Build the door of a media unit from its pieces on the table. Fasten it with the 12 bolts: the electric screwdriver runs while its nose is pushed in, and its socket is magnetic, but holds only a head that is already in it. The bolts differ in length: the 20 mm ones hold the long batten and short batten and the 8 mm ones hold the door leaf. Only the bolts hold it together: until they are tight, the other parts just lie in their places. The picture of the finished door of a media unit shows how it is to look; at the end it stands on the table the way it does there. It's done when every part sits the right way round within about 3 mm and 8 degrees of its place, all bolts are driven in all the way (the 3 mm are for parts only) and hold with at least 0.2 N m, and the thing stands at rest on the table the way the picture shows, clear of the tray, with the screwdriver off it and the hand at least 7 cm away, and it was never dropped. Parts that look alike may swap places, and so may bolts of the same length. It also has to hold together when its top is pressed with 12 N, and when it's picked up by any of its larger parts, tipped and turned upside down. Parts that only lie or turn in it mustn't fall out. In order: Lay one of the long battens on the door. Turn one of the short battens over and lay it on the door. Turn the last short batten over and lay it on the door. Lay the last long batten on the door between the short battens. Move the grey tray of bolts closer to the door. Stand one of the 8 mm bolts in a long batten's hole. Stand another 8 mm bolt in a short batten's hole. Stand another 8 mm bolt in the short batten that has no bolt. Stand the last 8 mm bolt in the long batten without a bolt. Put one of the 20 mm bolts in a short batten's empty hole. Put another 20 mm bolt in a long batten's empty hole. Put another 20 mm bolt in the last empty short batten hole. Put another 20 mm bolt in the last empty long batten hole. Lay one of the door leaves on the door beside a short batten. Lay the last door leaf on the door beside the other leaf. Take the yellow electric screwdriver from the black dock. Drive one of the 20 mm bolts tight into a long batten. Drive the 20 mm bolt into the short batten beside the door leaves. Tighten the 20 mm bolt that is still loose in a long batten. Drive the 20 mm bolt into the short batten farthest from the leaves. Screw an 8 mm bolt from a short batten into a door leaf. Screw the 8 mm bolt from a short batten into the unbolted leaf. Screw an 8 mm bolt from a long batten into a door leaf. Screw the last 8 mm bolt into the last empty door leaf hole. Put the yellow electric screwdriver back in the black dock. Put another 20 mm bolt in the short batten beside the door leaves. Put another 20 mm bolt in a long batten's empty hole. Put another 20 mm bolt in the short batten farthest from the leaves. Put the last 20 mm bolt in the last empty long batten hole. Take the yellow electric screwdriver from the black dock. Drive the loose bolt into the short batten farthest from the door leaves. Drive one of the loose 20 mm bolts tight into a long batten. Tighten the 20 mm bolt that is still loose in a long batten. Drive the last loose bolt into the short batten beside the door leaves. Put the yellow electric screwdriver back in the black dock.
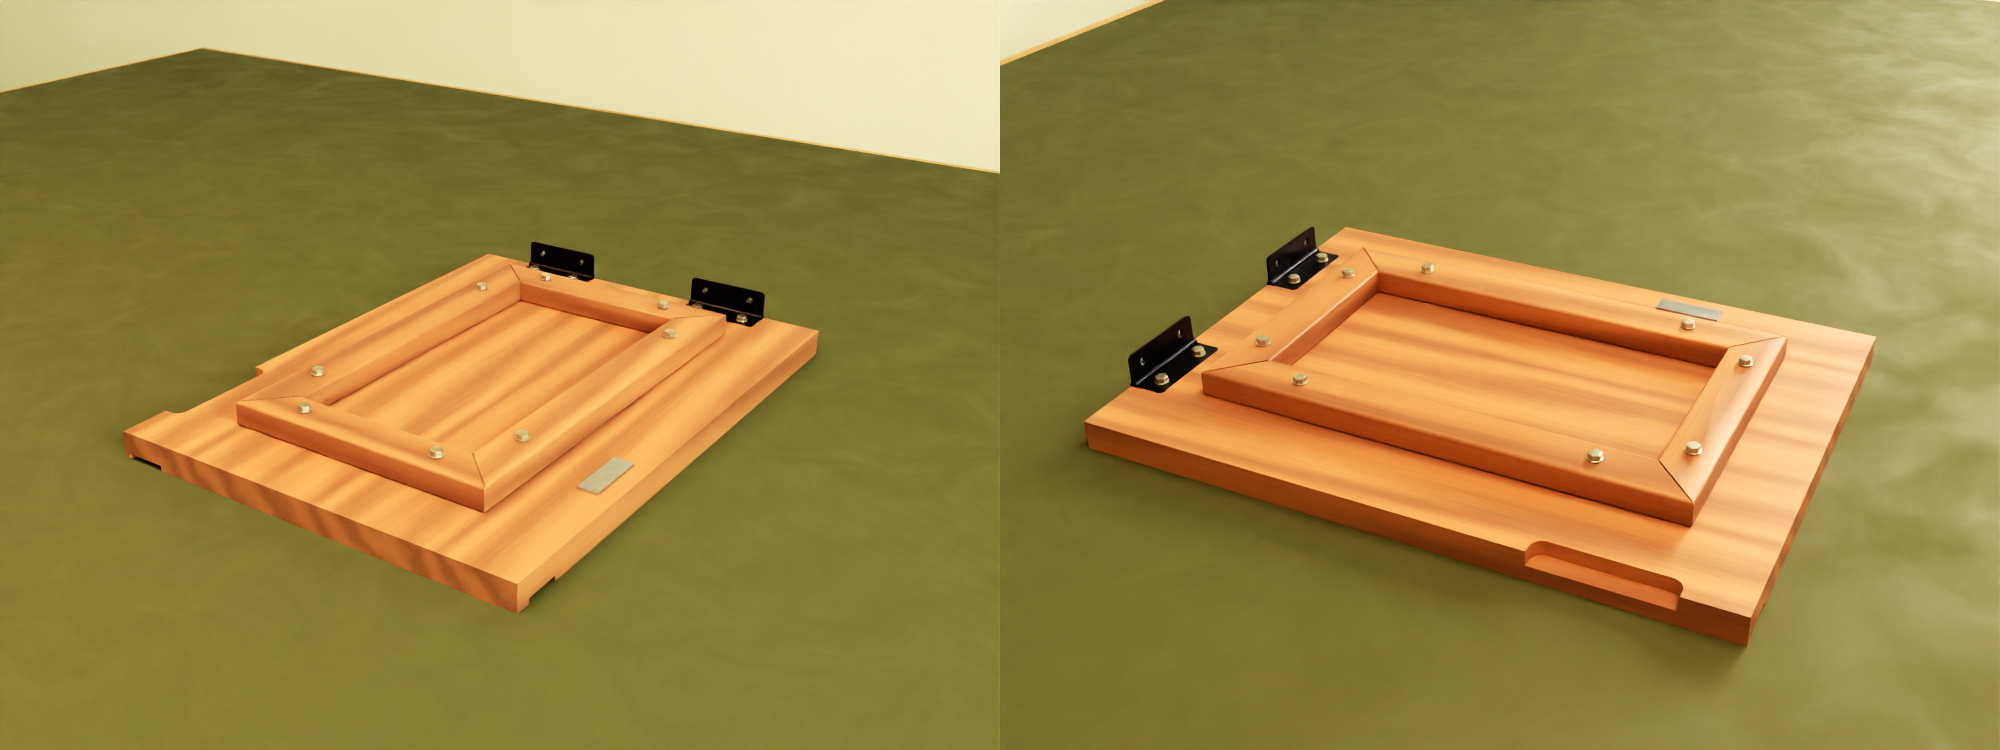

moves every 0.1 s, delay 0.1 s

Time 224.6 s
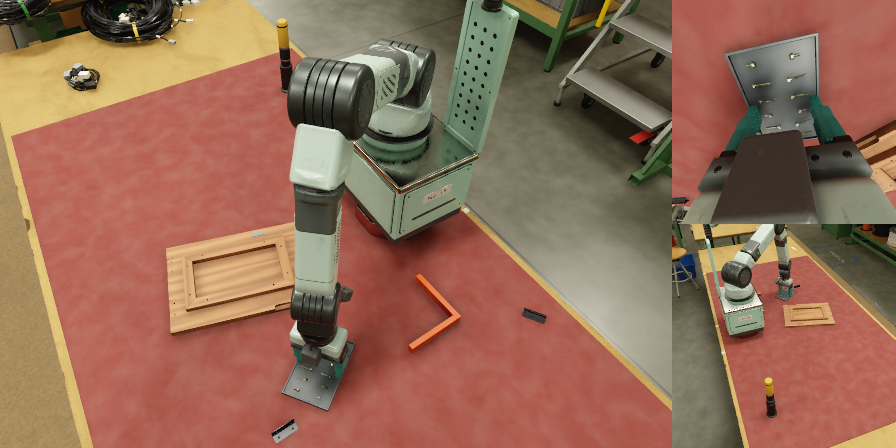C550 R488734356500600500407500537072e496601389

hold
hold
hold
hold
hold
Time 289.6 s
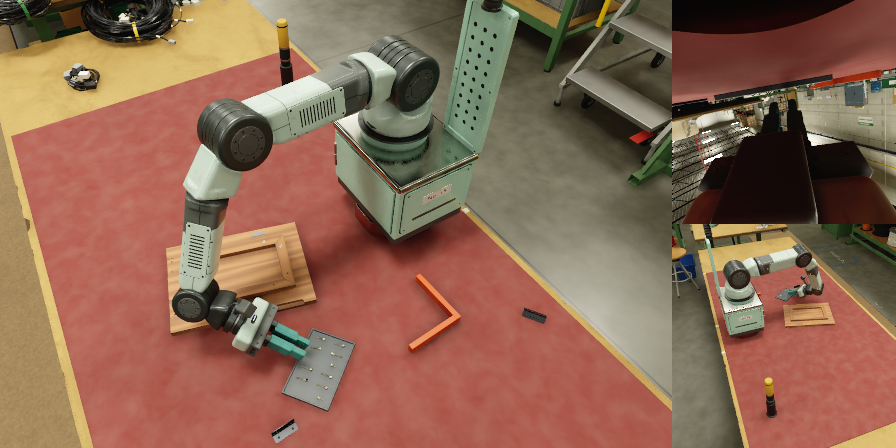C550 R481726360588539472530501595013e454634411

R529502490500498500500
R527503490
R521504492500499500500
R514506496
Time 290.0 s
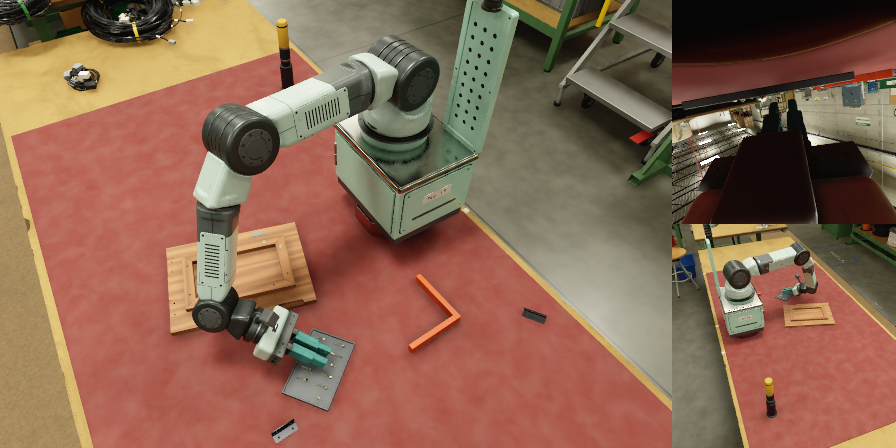C550 R492727356588539474528500596013e457633407

R507508499
R503508500
hold
R500501500
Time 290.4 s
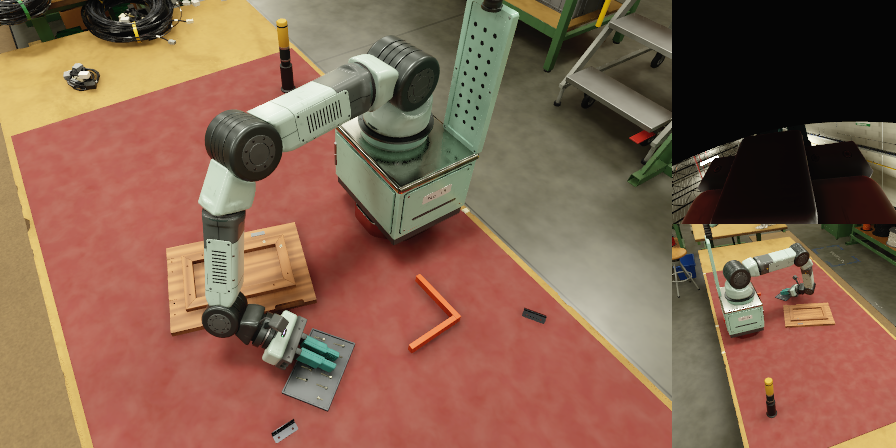C550 R495730355588539474528501596013e458635406

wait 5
R501501499
hold
R501502499500499500500
hold
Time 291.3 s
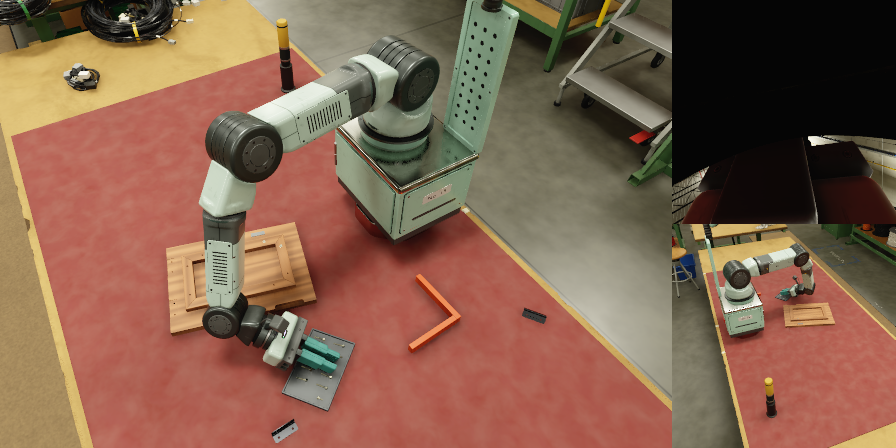C550 R495730355588539475527501596013e459635406

hold
R500501500
hold
R500502500
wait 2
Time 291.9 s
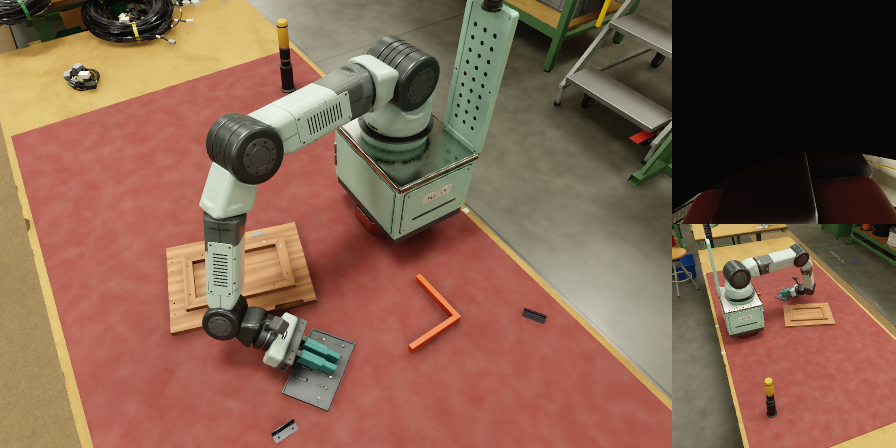C550 R495731355589539475527501596013e459636405

R500501500500500501487
hold
hold
hold
hold
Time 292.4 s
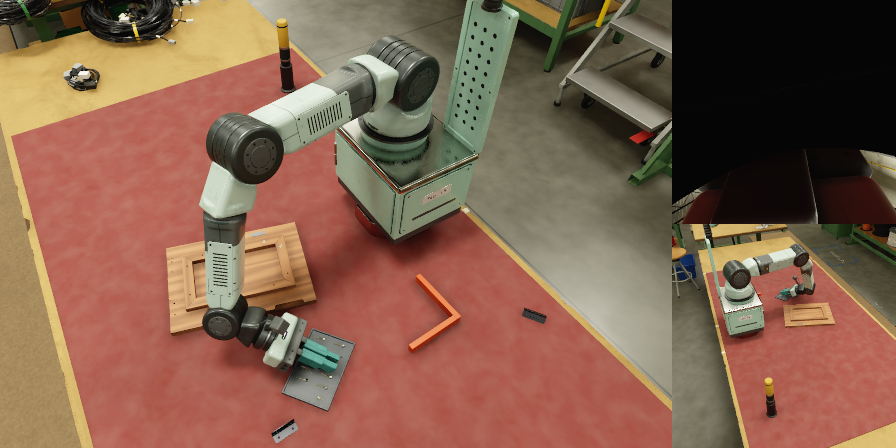C550 R495731355588540475527501596006e459636405

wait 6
Re493503508
hold
hold
hold
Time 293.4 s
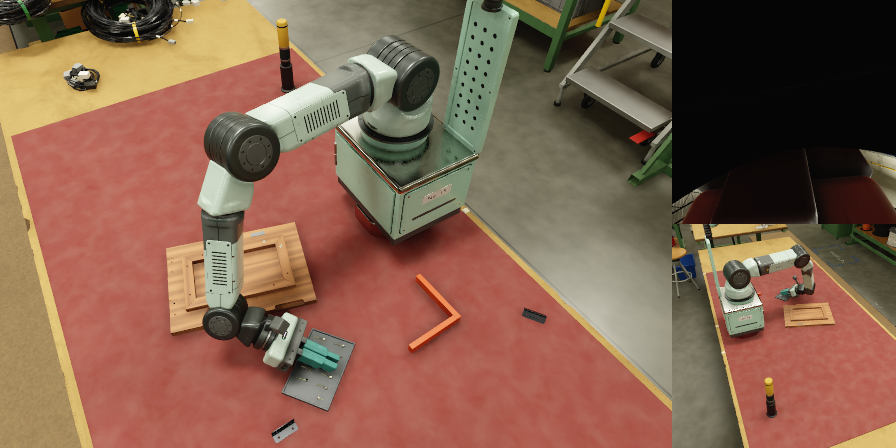C550 R496731355588539475527501596006e457637407

hold
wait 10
R499492500
R498480500
R495472501500500501500
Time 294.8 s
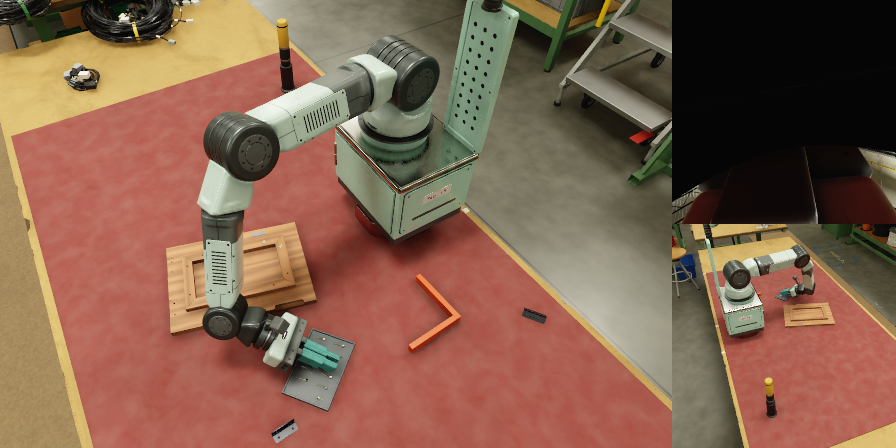C550 R495728355588540475527501596006e457633408

R491472504501499503500
R481478511503498508500
R470483517504497513500
R460487522504496516500
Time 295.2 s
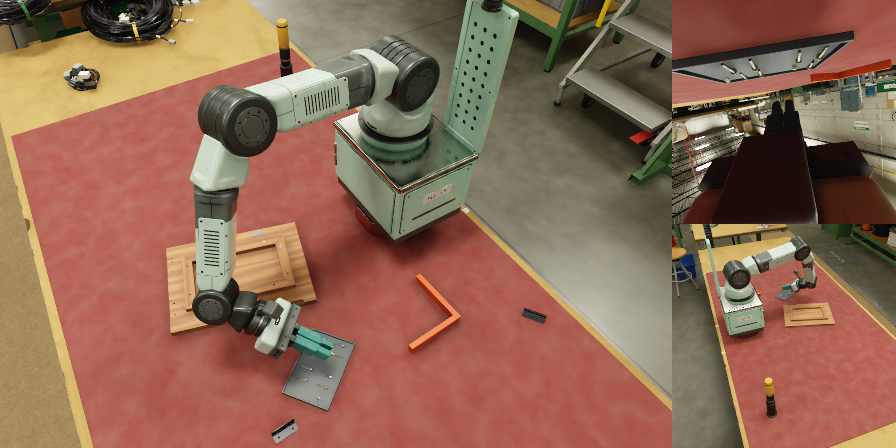C550 R489718358585548477526500597006e458619410

R454490524505496519500
R451494525505496520500
R451497524505495521500
R449499524504495521500
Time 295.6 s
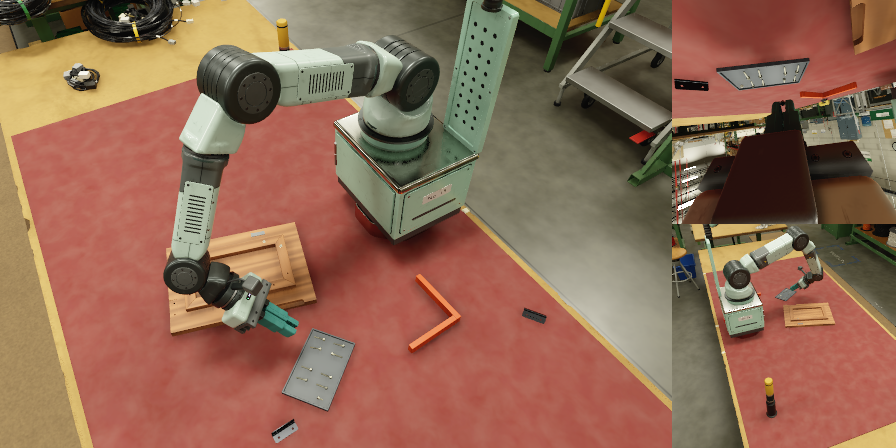C550 R470714368570570485520501598006e461606413

R450501524504495521500
R452503525504495521500
R452504525503495522500
R452506524503495522500
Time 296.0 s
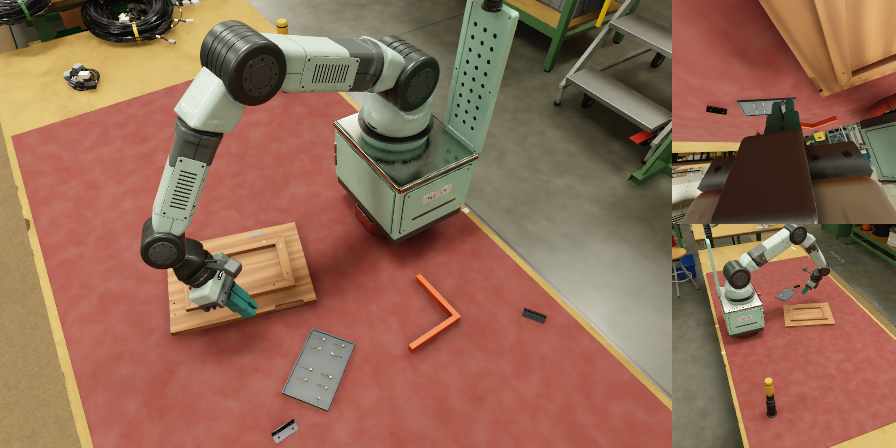C550 R449715378547588494513500599006e463600414

R453508522503496521500
R454510523502496521500
R453512524502495522500
R454510523502495521500
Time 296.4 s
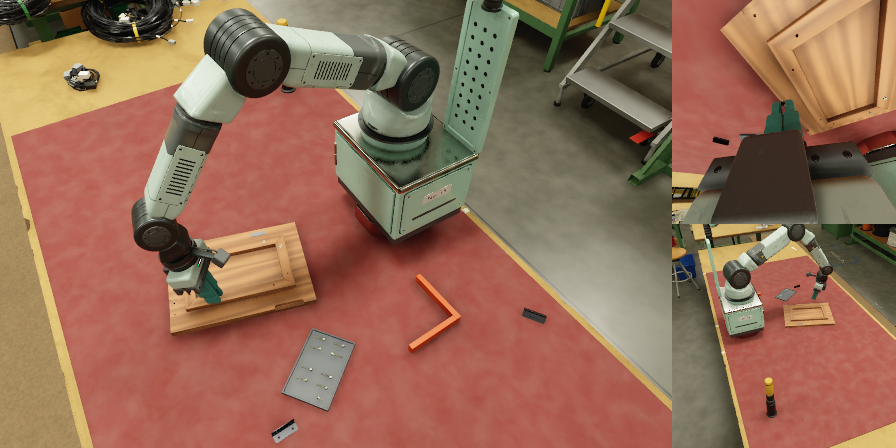C550 R432718386522597498507500600006e464598414

R459508520501496518500
R471509514500498513500
R484512506500499507500
R495509500500499503500
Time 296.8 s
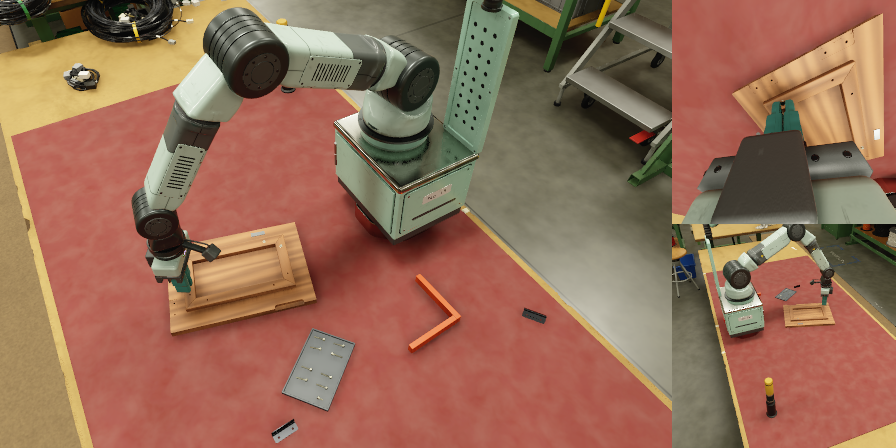C550 R415722395496600500502500600006e463600414

R499504499
hold
R500500500
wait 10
R502501500
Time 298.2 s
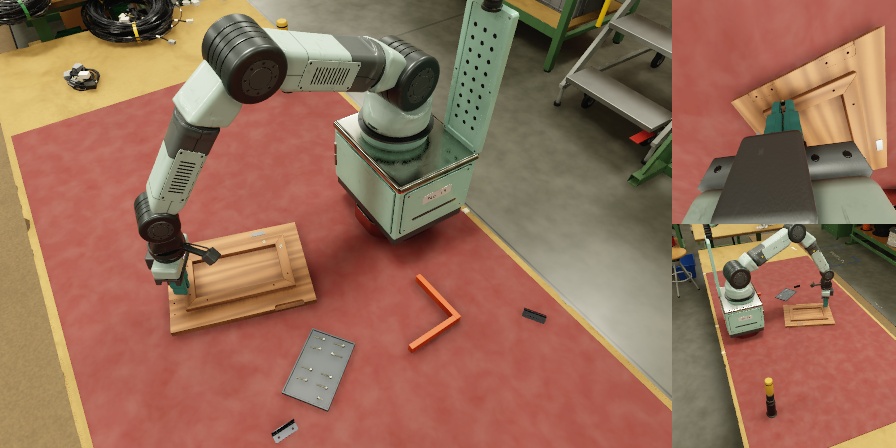C550 R414724395494600500501500600006e463601414

R507502500
R512503499
R514504499
R512504499
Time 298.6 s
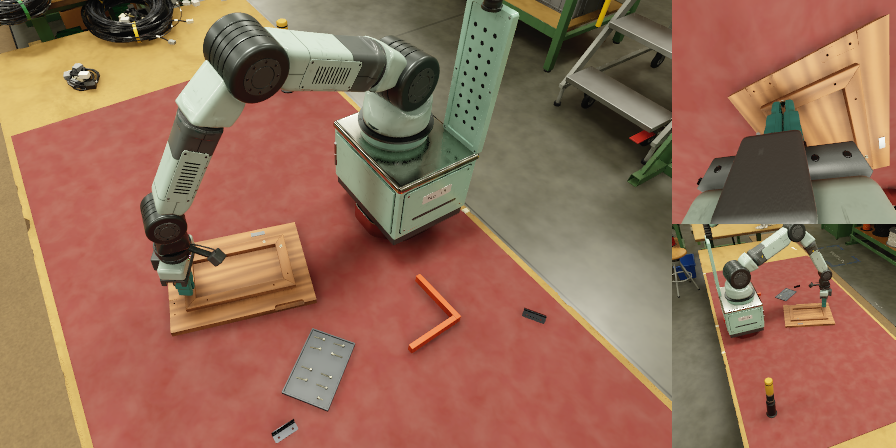C550 R417725394494600500501500600006e464600413

R507502500
hold
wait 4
R500501500
R500501499501500499500
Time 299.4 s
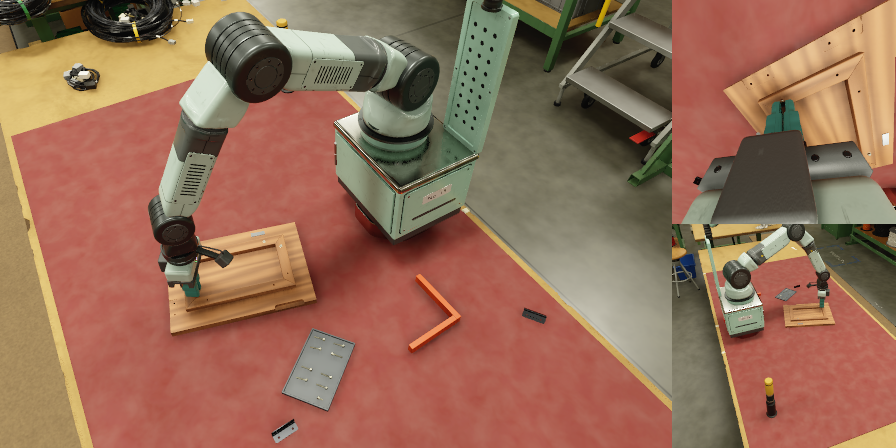C550 R420725394494600500501500600006e465599413

R500501498
R500502499501500499500
hold
R501502500
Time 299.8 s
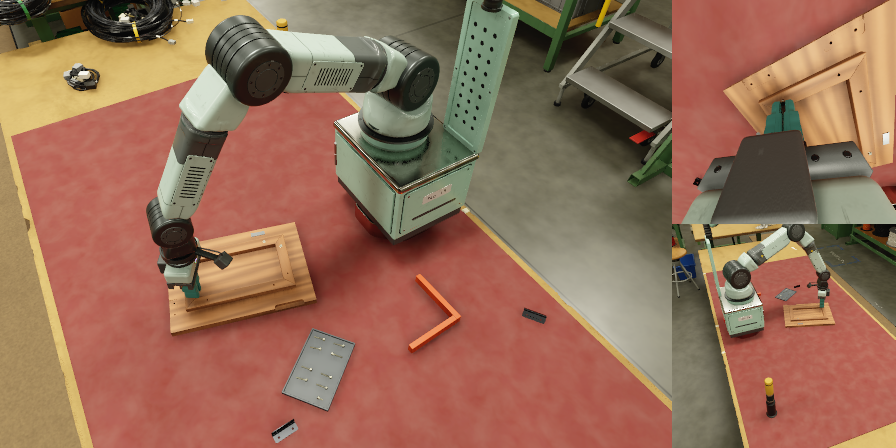C550 R420726394496600501501499600006e465601412

hold
R500502499
R500502499
R500502500
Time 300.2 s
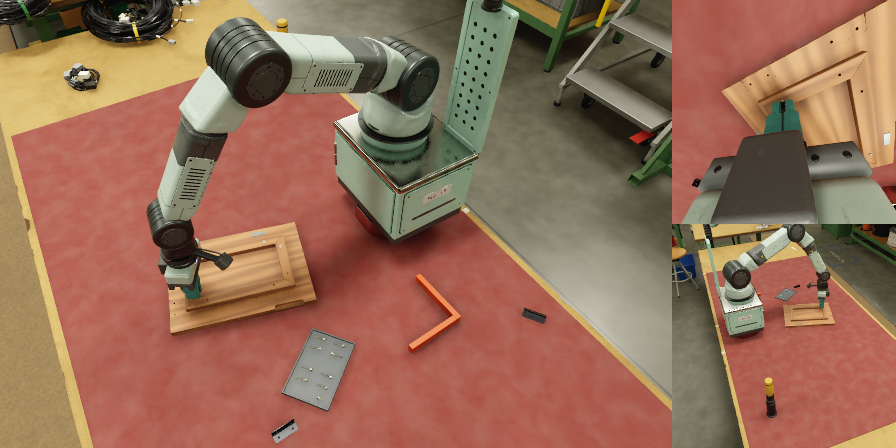C550 R420727394496600501501499600006e465601411

R500502500
hold
hold
hold
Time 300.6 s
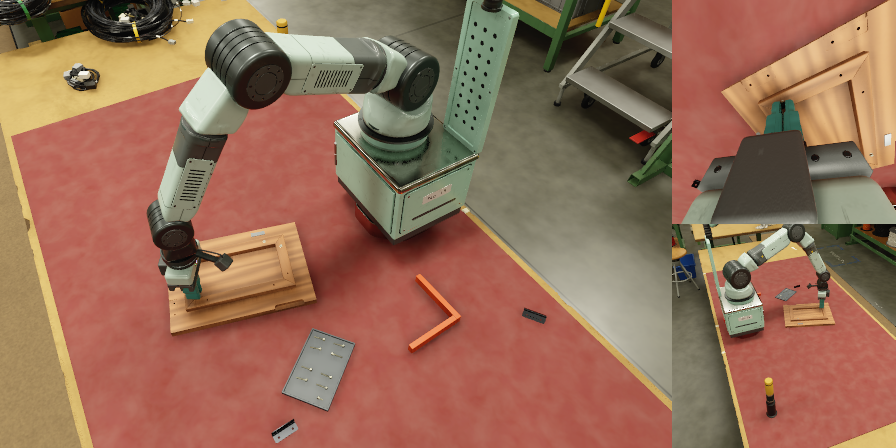C550 R420727394496600501501499600006e464601411

hold
R500501500
R500502500
hold
hold
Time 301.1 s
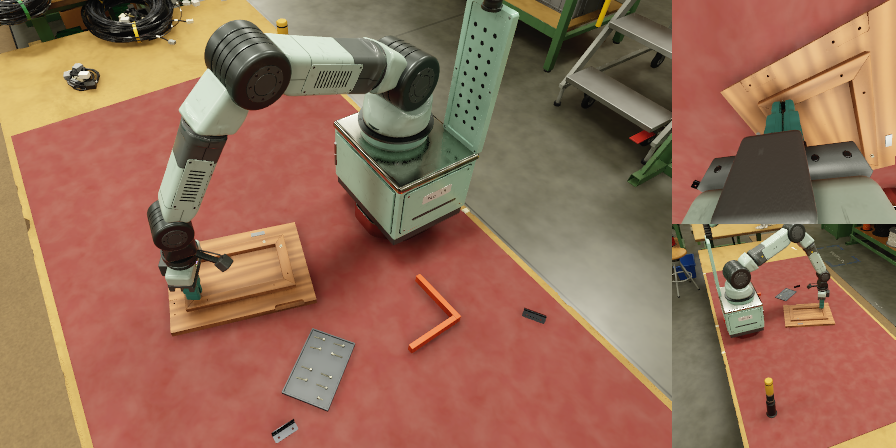C550 R420728394496600501501499600006e464602412

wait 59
R500500500
R499499500
hold
R500499500500500500514
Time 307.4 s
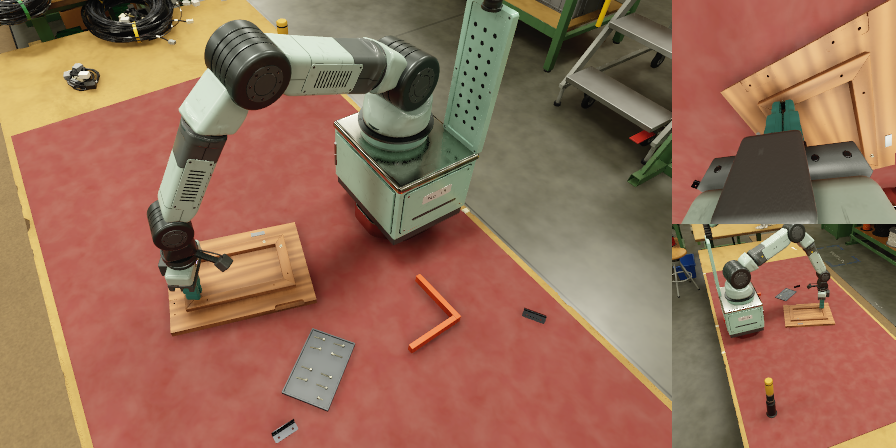C550 R420727394496600501501499600006e464602412

R500500500500500500508
hold
hold
R501499499
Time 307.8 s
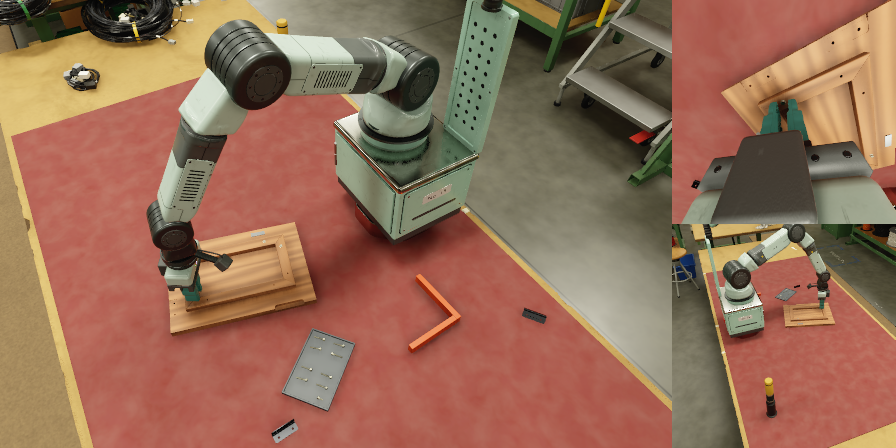C550 R420727394496600501501499600014e464602412

R505494496500501498500
R511488491500503494500
R523486480499506486500
R536487471498508478500
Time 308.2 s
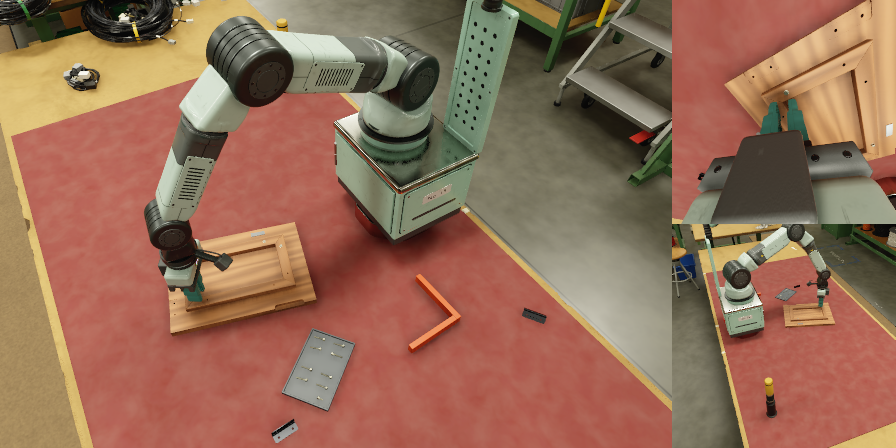C550 R425724390505600501505499600014e465600411

R543489467497509473500
R544490465496510472500
R545490462494511471500
R545492461493511472500
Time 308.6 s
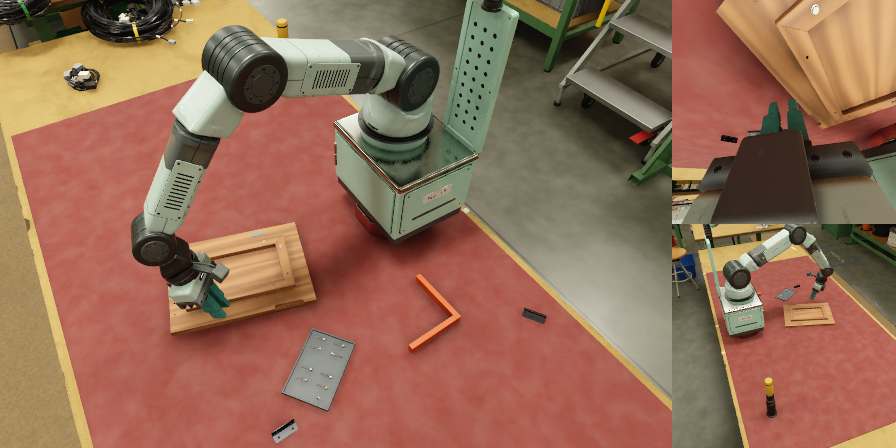C550 R440720377538592494517499599014e463604412

R544496461492511472500
R544500460492511472500
R544502459490511472500
R543502458489511473500
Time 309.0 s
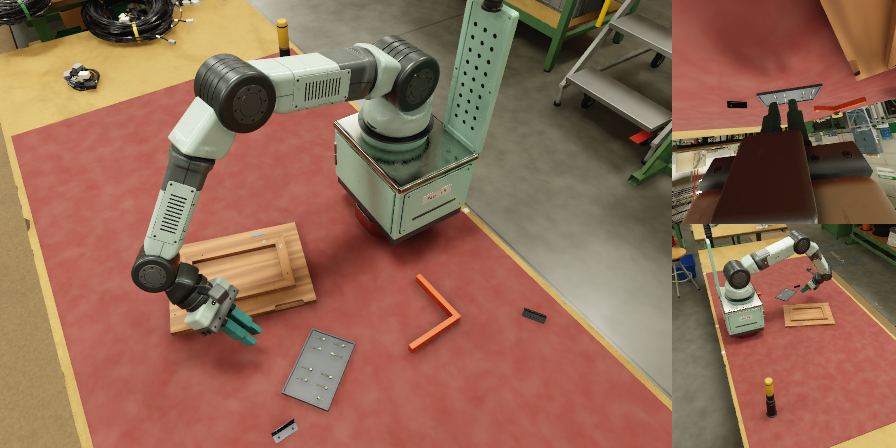C550 R459718361568570477532500595014e457615413

R538507463490510477500
R531512470491508481500
R519517482494505488500
R508519493497503494500
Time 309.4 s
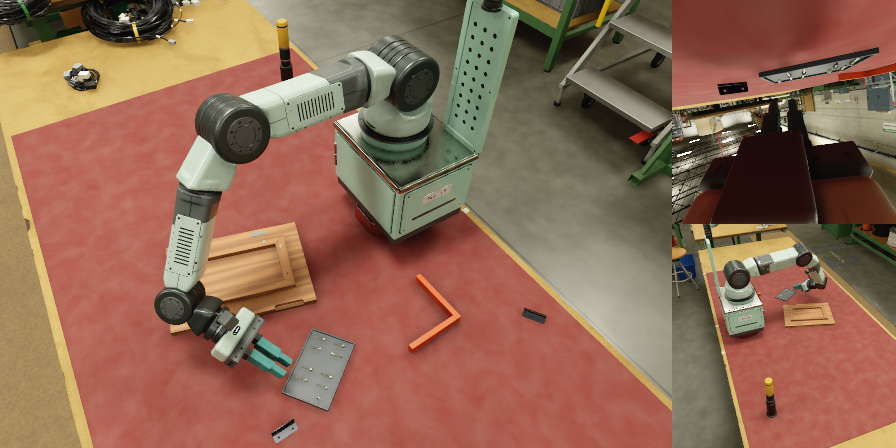C550 R474722347582542461543500590014e453631413

R502513498
hold
hold
hold
hold
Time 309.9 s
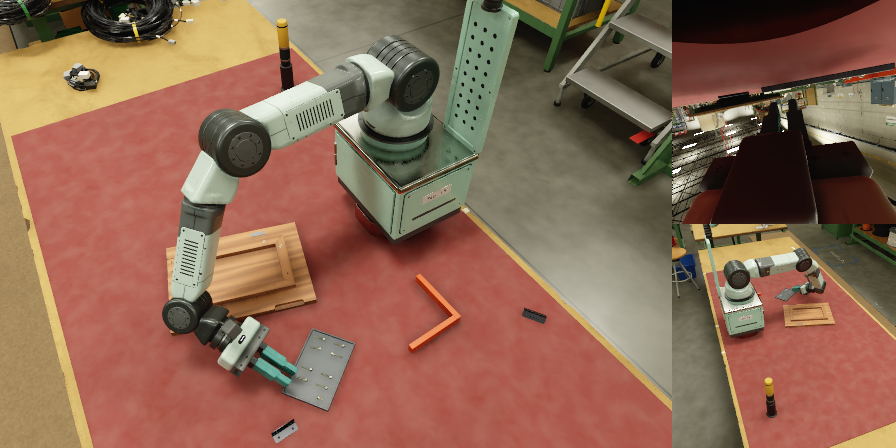C550 R475726346582539459545501589014e453639413

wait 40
R502500499
R511500496498500502500
R520501491495499503500
R527501487493499504500
R527501486493499503500
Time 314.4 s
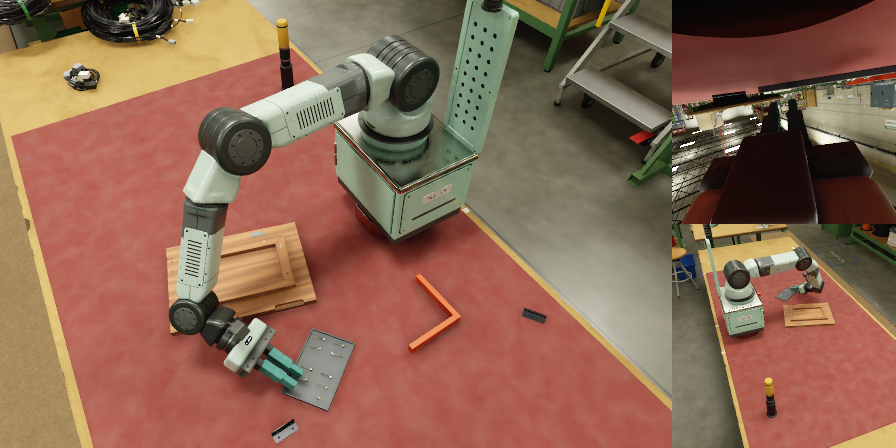C550 R479726344582540458544504590014e454637412

R522502489494500502500
R515505493496500501500
R509507496498500501500
R505507499
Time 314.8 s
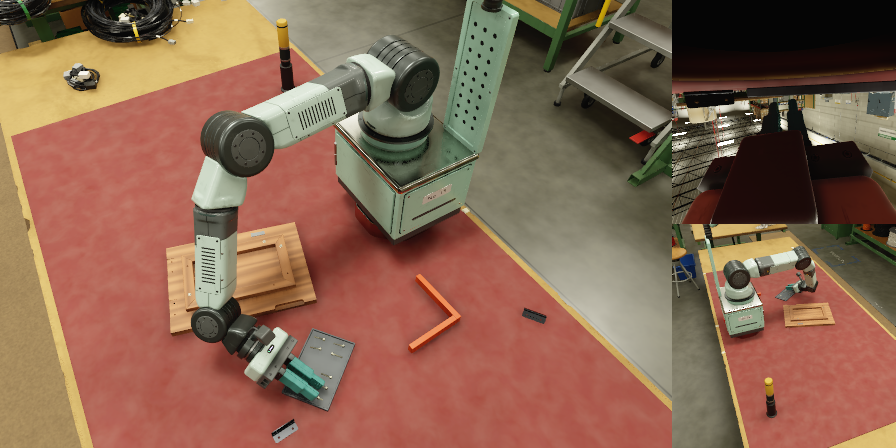C550 R489728339581539455543514589014e455638410

R501505500
hold
hold
hold
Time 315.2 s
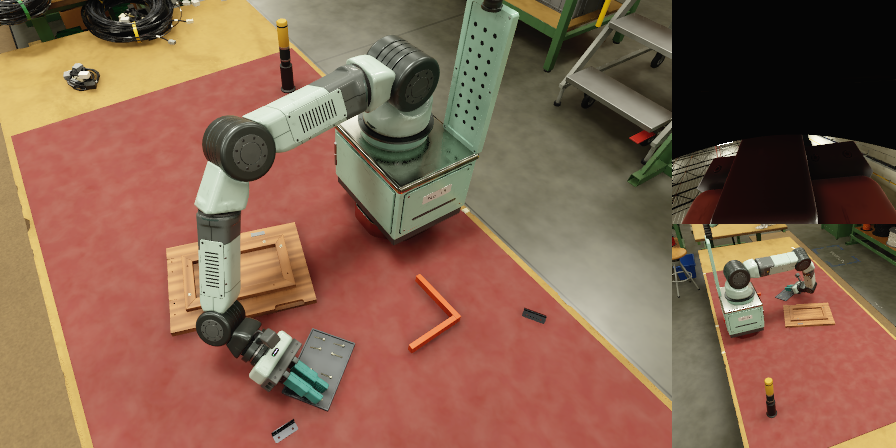C550 R489730339580539455543514589014e455639410

hold
R500500500
hold
R499501499
R499501498
hold
R500501499
R500502500
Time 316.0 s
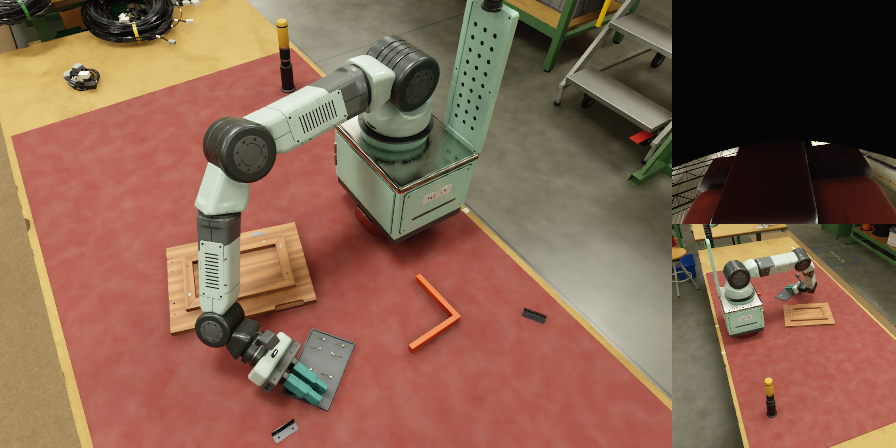C550 R489730339580539455543514589014e455640410

R500502501500500500495
R501502502
hold
R501502501
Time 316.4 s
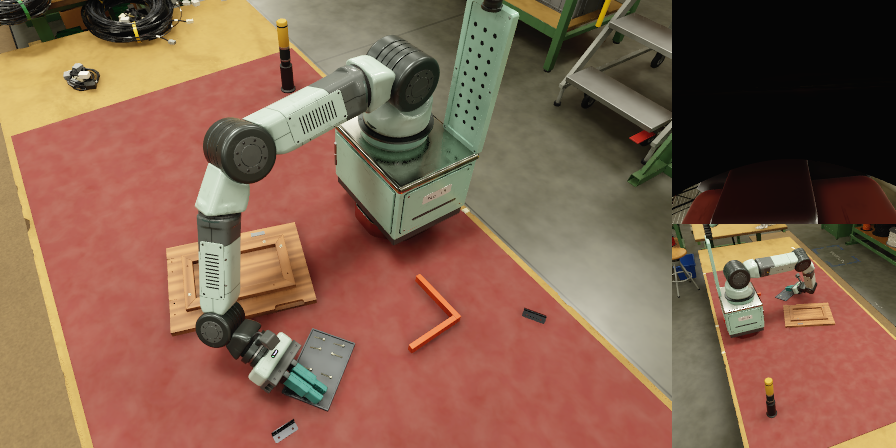C550 R489730339580539455543514589008e455640410

R500502501501500500500
R500501500504500498500
R500501500508500497500
R500501499509500496500
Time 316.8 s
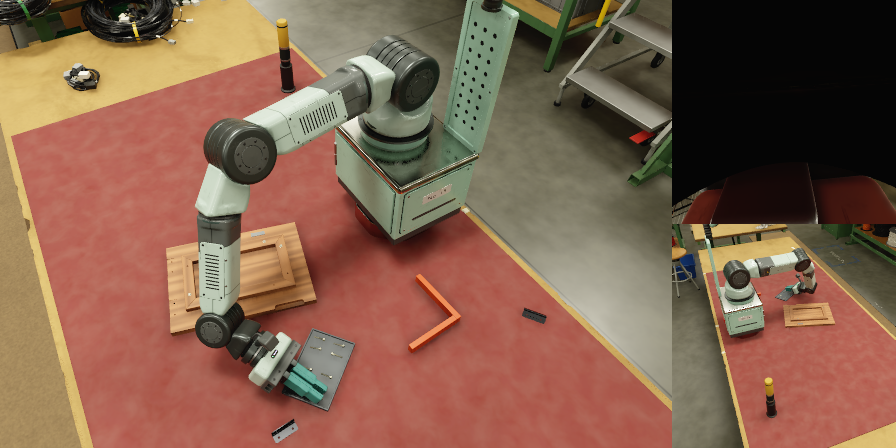C550 R489730339582539457543508590008e456641409

R499501499508500497500
hold
R500501500
R500501500
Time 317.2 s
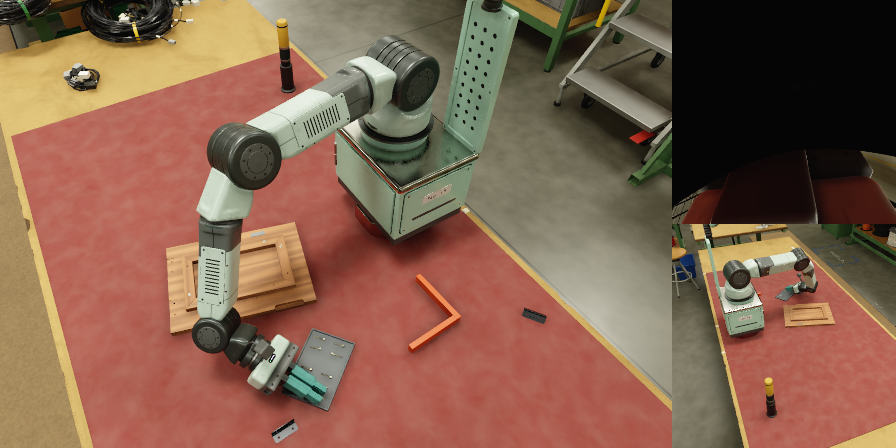C550 R489731339583539460544501590008e458641407

R500501500500500500492
hold
hold
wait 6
Re497503504
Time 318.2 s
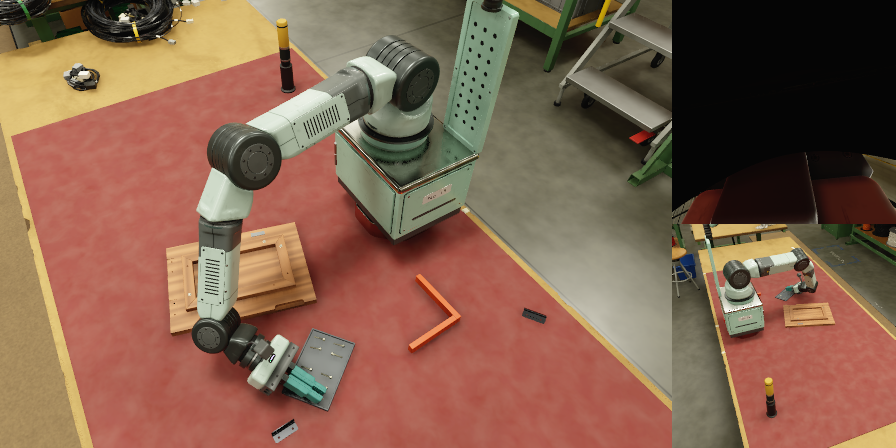C550 R489731339583539460544500590006e458641407

hold
hold
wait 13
R500496500
R500485499
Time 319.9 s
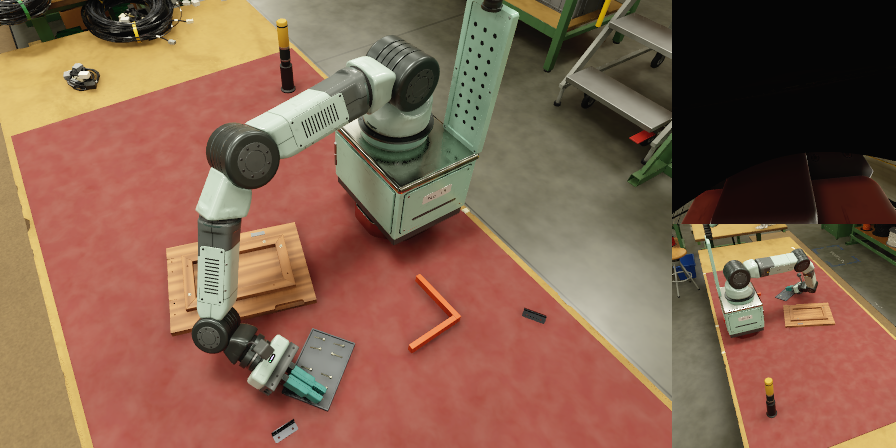C550 R489731339583539460544500590006e457641408

R497475501500500502500
R494472506502499503500
R485474514504498507500
R475480521506496512500
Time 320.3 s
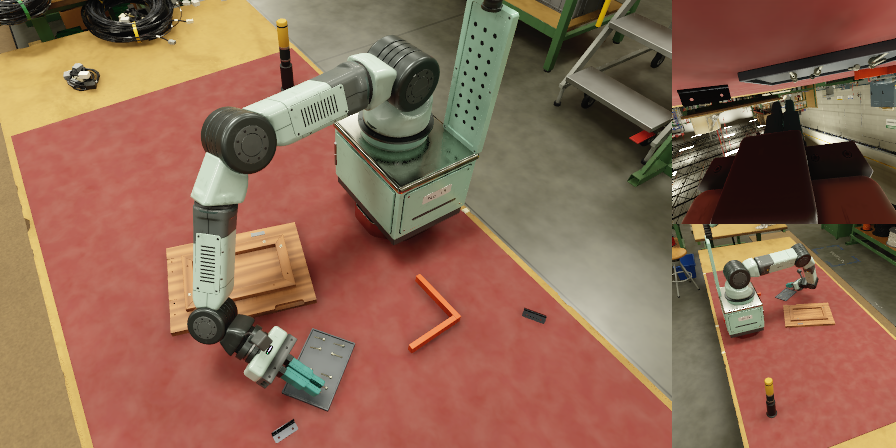C550 R487721340582543461543500590006e456628410

R464485528508495518500
R460490532509495520500
R457492536509495522500
R459496537509495522500
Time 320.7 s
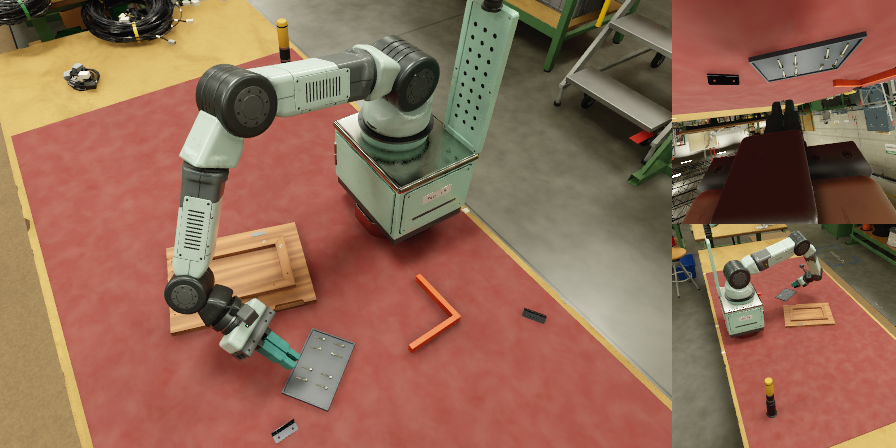C550 R474715351572563470538501592006e458615412

R458498538509494523500
R457501538509494523500
R456503538508495523500
R457506537507495522500
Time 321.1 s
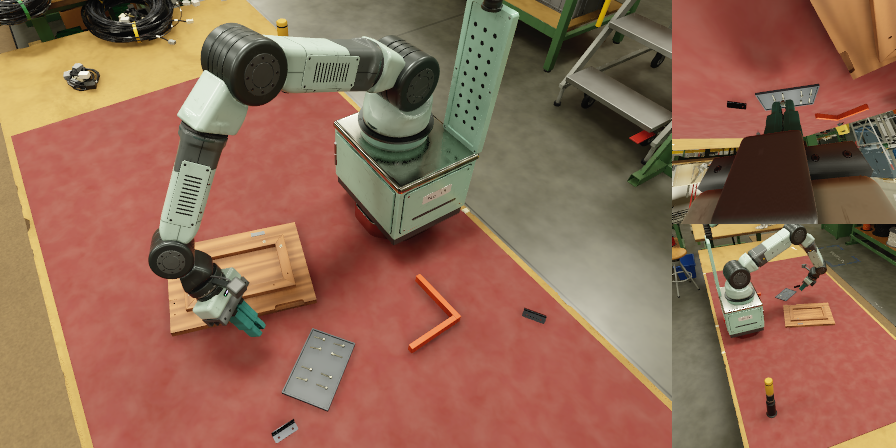C550 R454714368546588485530501595006e465599413

R456509536507495523500
R455511534507494523500
R456511532506494523500
R459511531506495522500
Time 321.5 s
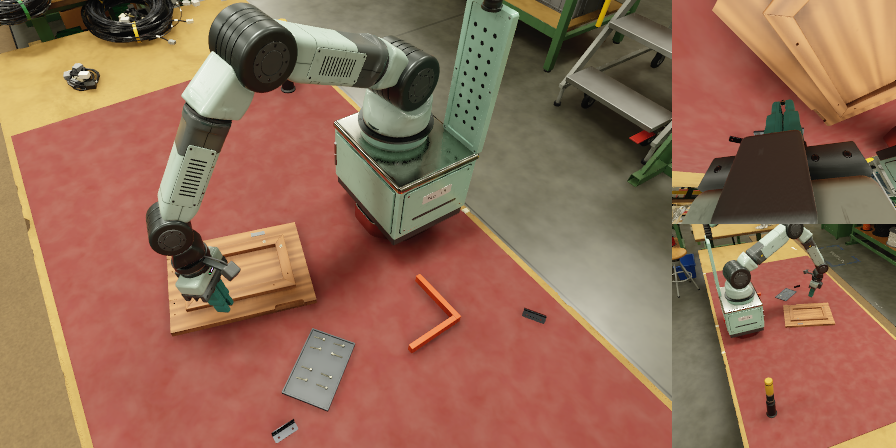C550 R438717381520598494524501597006e467596413

R470511524504497517500
R481514515502498511500
R491512507501499505500
R498507502
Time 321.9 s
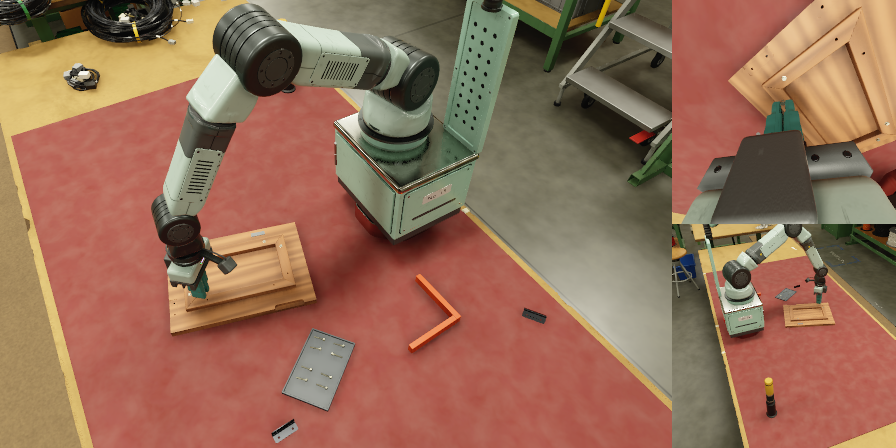C550 R424723391495600500519501598006e468597411

R500502500
hold
hold
hold
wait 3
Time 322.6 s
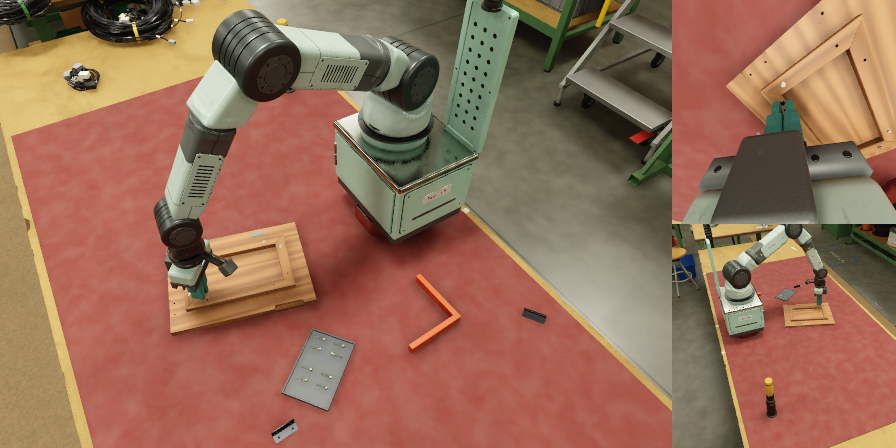C550 R424724392495600501519500598006e468597410

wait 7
R505502499
R511504498
R513505496
R512504496
R508502497
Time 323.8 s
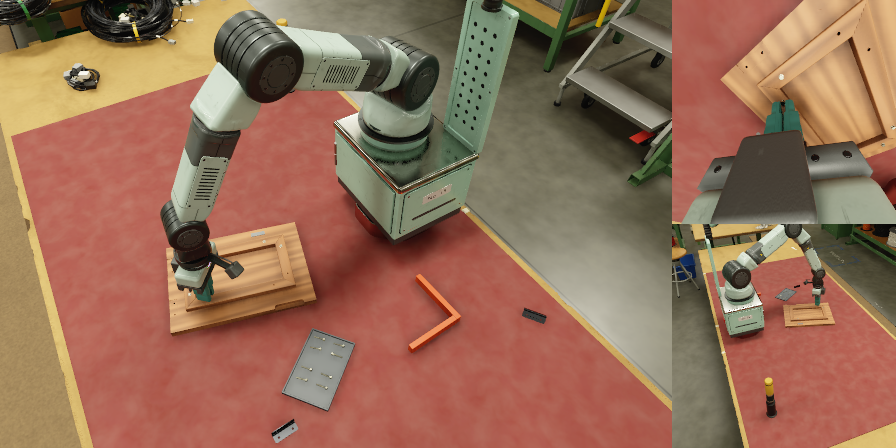C550 R428725390495600501519500598006e470597409

hold
hold
hold
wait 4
R500501501501500500500
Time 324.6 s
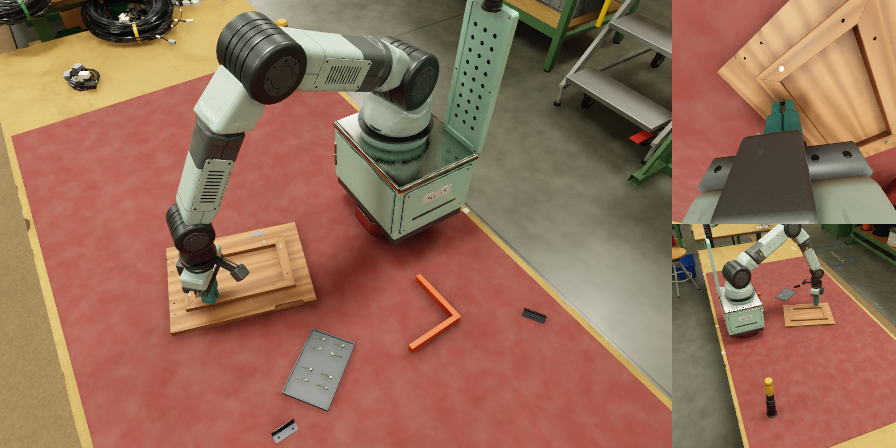C550 R429725390495600501519500598006e470597408

R501502501
R501502500501500499500
R500502500
hold
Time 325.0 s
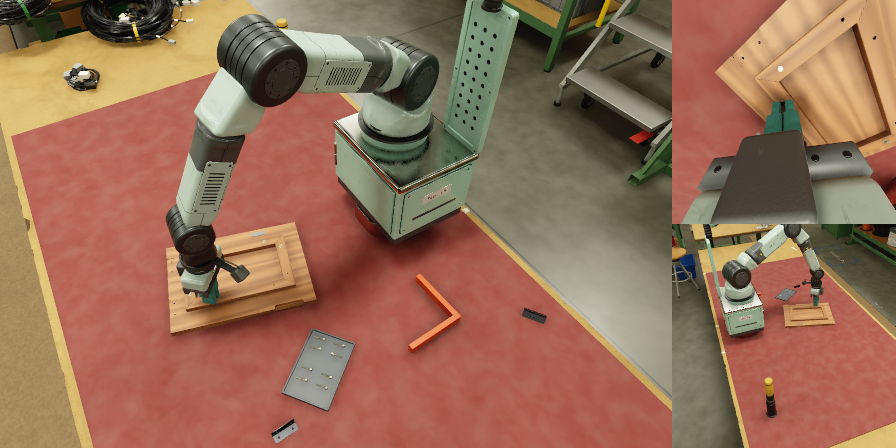C550 R430726390496600502519499598006e471598408

R500502500
hold
R500502500
hold
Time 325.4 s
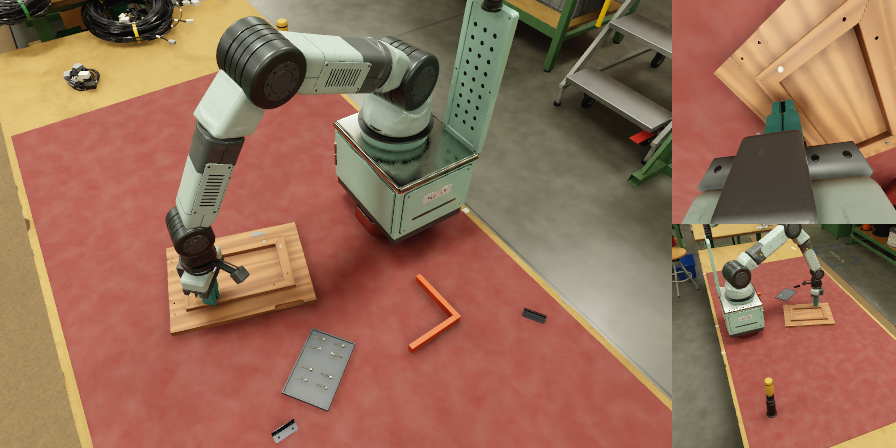C550 R430727390496600502519499598006e470599407

R500502500
R500502500
R500502500
R500501500
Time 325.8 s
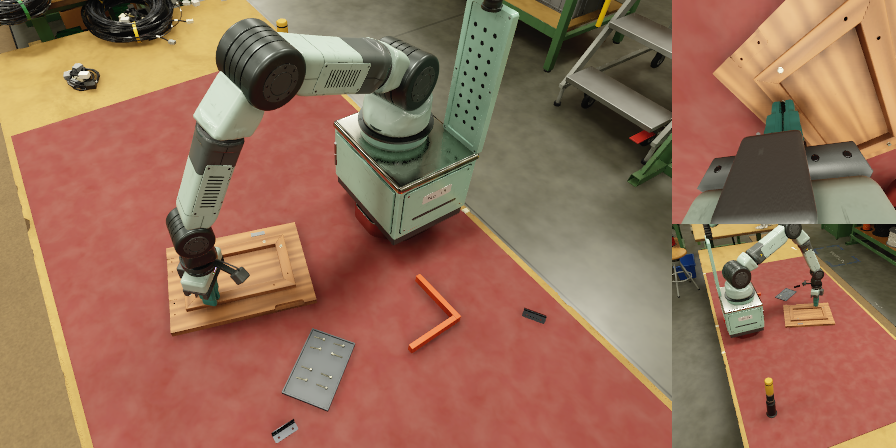C550 R430728390496600502519499598006e470599407

R500502500
R500502500
hold
hold
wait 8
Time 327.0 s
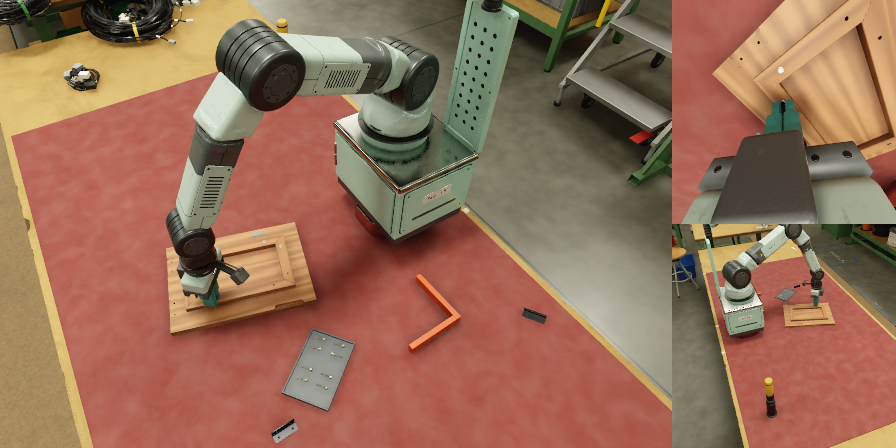C550 R430728390496600502519499598006e470599407

hold
hold
hold
hold
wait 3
